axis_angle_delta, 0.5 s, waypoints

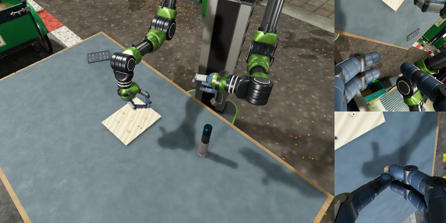R 616 -144 177, -27 49 -83, -75 43 50, 0, tips 0 -6 144, 12 6 146, -12 7 146. L 550 73 348, -31 -71 -63, 35 -70 62, 26, tips 0 22 146, 12 -21 147, -12 -21 147. Base. Camera 1194 251 992, -56 -28 -78, -44 90 0

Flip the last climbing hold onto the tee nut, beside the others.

right position: 2.2 -3.7 -4.8; rotation: -0.72 -0.55 0.43 38.5; thumb: 0.0 0.6 -0.3; index: 0.0 -0.5 -0.2; middle: 0.0 -0.5 -0.2
left position: 0.0 0.0 0.0; gripper: 2.6; thumb: 0.0 0.0 0.0; index: 0.0 0.1 0.0; middle: 0.0 0.0 0.0
base: 0.0 0.0 0.0
